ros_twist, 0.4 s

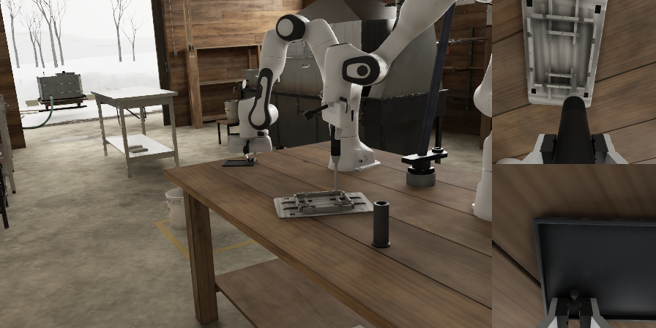R 332 -710 16, 0 0 -100, 80 -60 0, 9. L 360 -24 230, 6 -2 -100, -34 -94 0, 31. Camera 1281 1202 523, -42 -87 -24, -89 45 -6

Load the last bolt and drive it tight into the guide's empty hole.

right_twist: {linear: {x: 0.000, y: 0.000, z: 0.000}, angular: {x: 0.00, y: 0.00, z: -0.02}}
right_gripper: {position: 0.000}
left_twist: {linear: {x: 0.000, y: 0.000, z: 0.000}, angular: {x: 0.00, y: 0.00, z: 0.00}}
left_gripper: {position: 0.000}
